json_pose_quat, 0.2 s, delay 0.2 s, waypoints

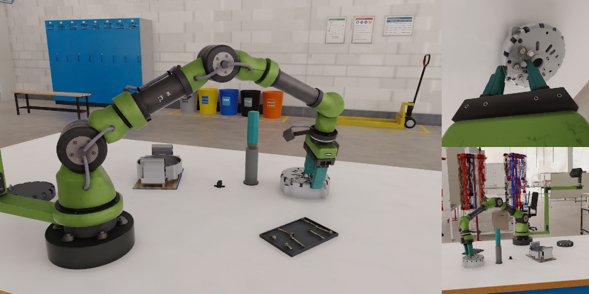R 415 -406 56, 23 12 -96, 85 46 26, 48. Camera -504 -452 383, 91 31 -26, 33 -94 1
{"arm": {"position": [0.415, -0.406, 0.056], "rotation": [0.069, 0.508, 0.851, 0.114], "gripper": 0.048}}

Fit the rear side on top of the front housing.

{"arm": {"position": [0.416, -0.407, 0.116], "rotation": [0.070, 0.503, 0.853, 0.117], "gripper": 0.041}}
